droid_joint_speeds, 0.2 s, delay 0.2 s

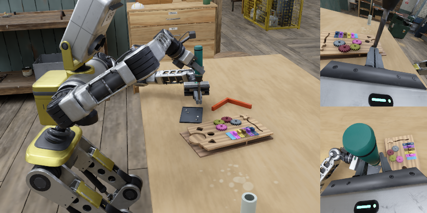R joints 122 3 -95 91 -100 64 -115, 479 137 236, 63 34 -70, 50 -87 3, 33. L joints 40 50 -36 90 -46 66 -74, 481 145 95, 9 -98 -17, -100 -9 0, 2. Torso joints 239. Base. Camera 447 -1137 691, -9 90 -43, 100 8 -4

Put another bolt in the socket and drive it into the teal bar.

[-0.03, 0.00, -0.03, 0.03, -0.04, -0.02, 0.04, 0.99, 0.00, 0.00, 0.00, 0.00, 0.00, 0.00, 0.00, 1.00, 0.000, 0.000, 0.000, 0.00]
